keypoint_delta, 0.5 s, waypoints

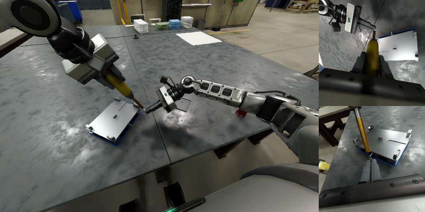R -52 379 328, -84 47 -28, -31 0 95, 2. L -138 203 298, 24 89 39, -79 41 -45, 34. Base. Head -18 47. Camera 462, 0 73 68, 100 0 0

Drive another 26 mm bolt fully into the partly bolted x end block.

R496490498501500496499500504 L501498500524486515472514485 B500500500 E500500
